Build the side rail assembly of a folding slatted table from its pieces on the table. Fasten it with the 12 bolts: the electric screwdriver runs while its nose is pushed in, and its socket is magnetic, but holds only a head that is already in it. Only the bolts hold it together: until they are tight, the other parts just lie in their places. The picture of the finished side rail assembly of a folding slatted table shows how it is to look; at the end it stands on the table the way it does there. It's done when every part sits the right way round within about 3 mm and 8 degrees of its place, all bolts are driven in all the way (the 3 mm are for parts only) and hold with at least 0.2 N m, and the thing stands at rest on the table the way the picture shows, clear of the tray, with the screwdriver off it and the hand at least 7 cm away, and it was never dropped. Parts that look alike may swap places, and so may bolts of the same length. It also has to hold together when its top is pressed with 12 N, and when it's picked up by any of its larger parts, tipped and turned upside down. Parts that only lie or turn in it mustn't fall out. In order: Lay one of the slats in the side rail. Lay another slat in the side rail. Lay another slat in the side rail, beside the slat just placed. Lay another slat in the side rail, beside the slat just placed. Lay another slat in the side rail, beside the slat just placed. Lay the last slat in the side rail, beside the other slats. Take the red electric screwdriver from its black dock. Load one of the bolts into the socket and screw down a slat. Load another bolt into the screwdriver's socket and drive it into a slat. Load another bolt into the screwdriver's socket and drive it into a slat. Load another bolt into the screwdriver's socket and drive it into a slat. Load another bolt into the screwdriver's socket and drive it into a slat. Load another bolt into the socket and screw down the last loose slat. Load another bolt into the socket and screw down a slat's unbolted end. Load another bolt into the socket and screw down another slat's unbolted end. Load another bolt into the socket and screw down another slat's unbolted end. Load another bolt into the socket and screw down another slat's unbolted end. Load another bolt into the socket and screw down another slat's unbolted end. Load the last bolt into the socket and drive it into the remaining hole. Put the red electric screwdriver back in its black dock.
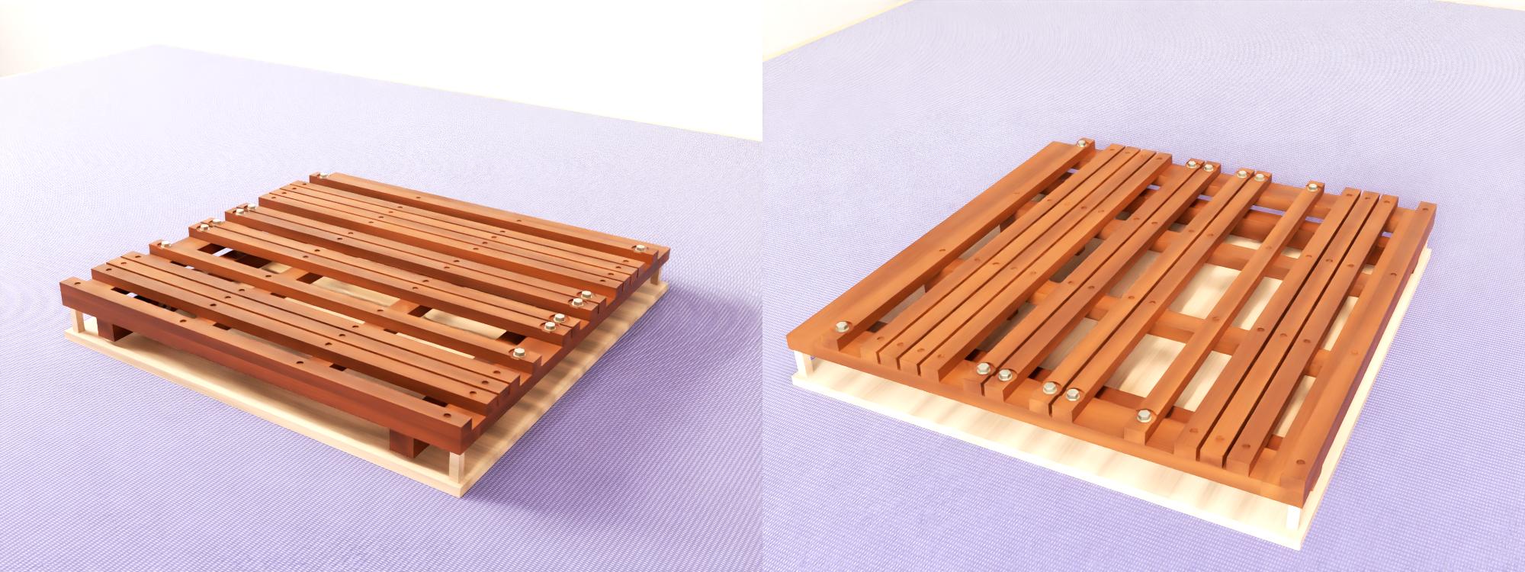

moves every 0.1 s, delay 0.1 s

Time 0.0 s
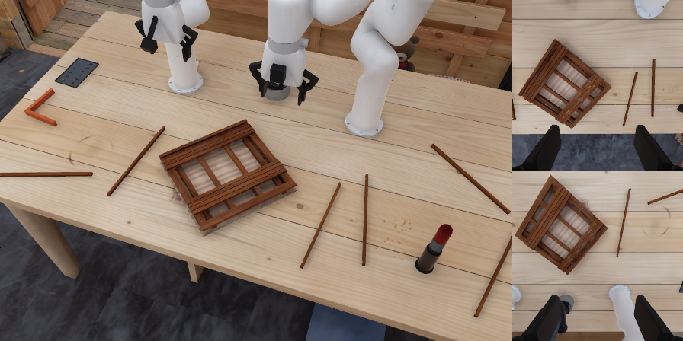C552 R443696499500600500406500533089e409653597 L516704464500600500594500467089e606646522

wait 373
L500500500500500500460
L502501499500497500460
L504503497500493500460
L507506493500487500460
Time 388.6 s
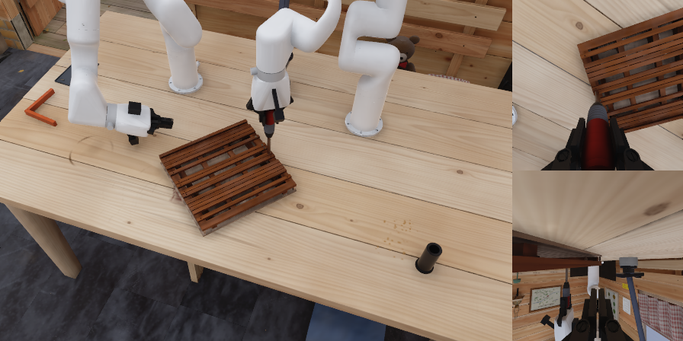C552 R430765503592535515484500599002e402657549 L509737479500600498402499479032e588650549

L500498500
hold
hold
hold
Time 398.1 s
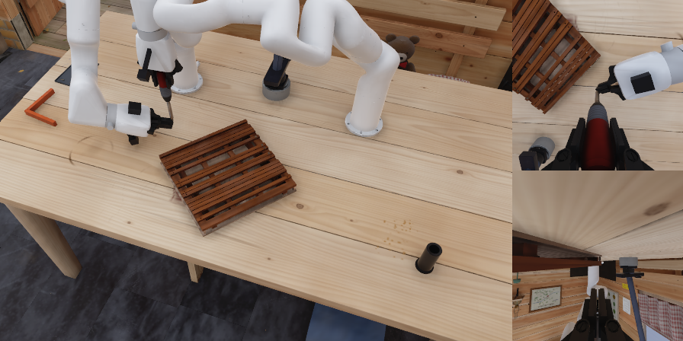C552 R430765503592535515484500599002e402657549 L433723504500600498404500527032e539672497

L500502500
L500502500
L501502500
hold
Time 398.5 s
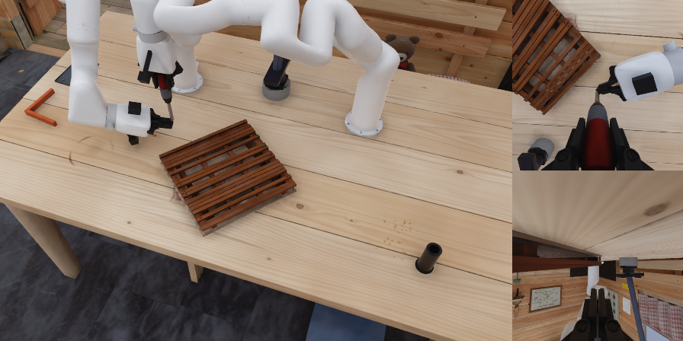C552 R430765503592535515484500599002e402657549 L433725504500600499404500527032e539672496

L500499500
hold
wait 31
R500500500500500500514
R500500500500500500506
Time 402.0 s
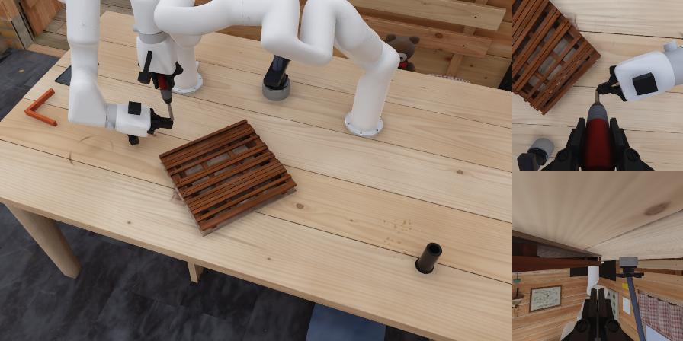C552 R430765503592535515484500599002e402657549 L433725504500600499404500527032e539671496

hold
hold
L500498500
R495499500 L500492500
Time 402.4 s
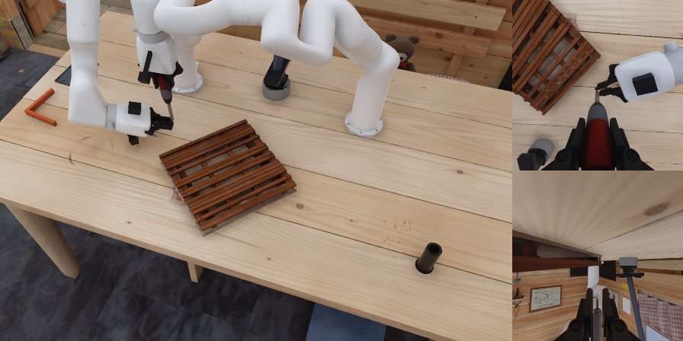C552 R430765503592535515484500599012e402657549 L433725503500600499404500527032e539671496

R488498500 L501486499
R479497502501501503500 L507484497e505496498
R472497506501500505497 L514486495
R461496511501501508500 L523487491
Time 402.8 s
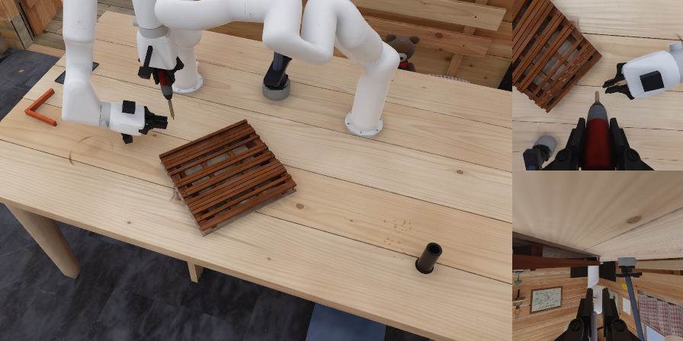C552 R424764504591538515484499599012e401658550 L435720503500600498404500527032e540671496

R453497517502501510500 L531487490
R448496519502501512500 L537490487
R450496519502501511500 L538493487
R448498520502501512500 L541495484e543476502
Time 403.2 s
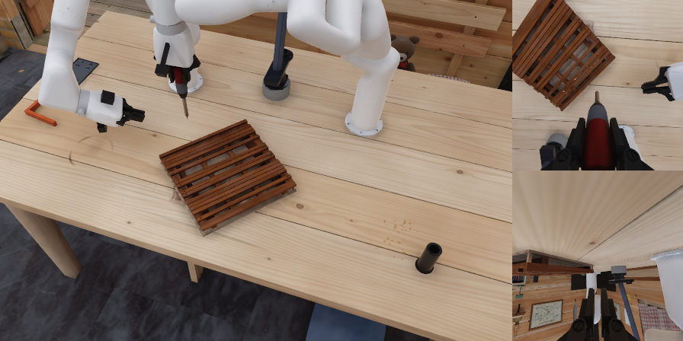C552 R404763511585550514486495599008e402655554 L449715498499600498404500527032e553661494

R448500522503501513500 L542496483
R450501523503501514500 L544500484501500500500
R451501523502502514500 L544501487
R454501525502502513500 L544506486500500499500
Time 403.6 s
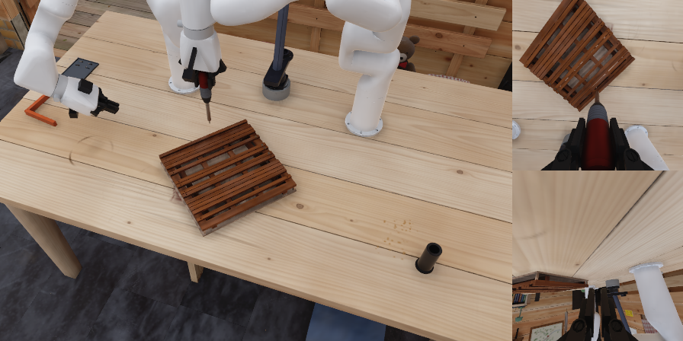C552 R382763520574565514491489599008e402654558 L467714492499600499404499527032e572650499

R456501527502502513500 L543512484e509493595
R460502529501502514500 L543516484
R459503531501502515500 L547511479
R459503532502503515500 L548514482
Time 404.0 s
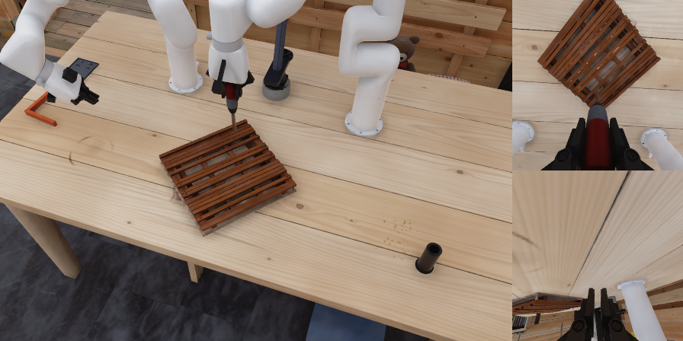C552 R363763532561579513497486599008e403653562 L485720485500600499404500527032e579647533

R463504530502503515500 L546519485500500500500e512509534
R465505533501503515500 L542521486
R468506535500503515500 L536520488
R471506537501503515500 L526515492
